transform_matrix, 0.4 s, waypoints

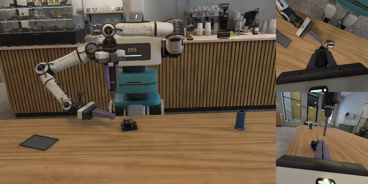R 374 -102 70, 33 94 -9, 94 -34 0, 2. L 385 -88 233, -1 -1 -100, -50 86 0, 31. Base. Camera 1406 72 552, -94 -4 -33, -3 100 -4
right matrix: 0.031 0.942 0.335 0.374 0.088 -0.336 0.938 -0.102 0.996 0.001 -0.093 0.070; gripper: 0.002
left matrix: -0.864 -0.503 -0.006 0.385 -0.503 0.864 -0.009 -0.088 0.010 -0.005 -1.000 0.233; gripper: 0.031
base: 0.000 0.000 0.000

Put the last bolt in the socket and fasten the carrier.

right matrix: 0.030 0.942 0.335 0.374 0.088 -0.336 0.938 -0.102 0.996 0.001 -0.093 0.070; gripper: 0.003
left matrix: -0.864 -0.503 -0.006 0.380 -0.503 0.864 -0.009 -0.091 0.010 -0.005 -1.000 0.225; gripper: 0.021
